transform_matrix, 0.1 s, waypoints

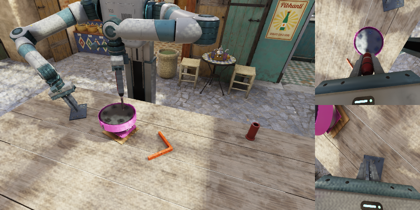R 509 -128 60, -15 29 -95, 51 -80 -33, 10. L 520 192 280, -1 -1 -100, -86 -51 1, 30. Base. Camera 1125 578 698, -76 -26 -59, -33 94 2
right matrix: 0.847 0.510 -0.151 0.509 0.531 -0.797 0.289 -0.128 0.028 -0.325 -0.945 0.060; gripper: 0.010
left matrix: 0.508 -0.861 -0.010 0.520 -0.861 -0.508 -0.007 0.192 0.001 0.012 -1.000 0.280; gripper: 0.030
base: 0.000 0.000 0.000

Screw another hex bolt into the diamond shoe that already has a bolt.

right matrix: 0.933 0.306 -0.192 0.502 0.311 -0.950 -0.001 -0.144 -0.183 -0.058 -0.981 0.048; gripper: 0.005
left matrix: 0.569 -0.822 -0.010 0.516 -0.822 -0.569 -0.009 0.220 0.001 0.013 -1.000 0.266; gripper: 0.020
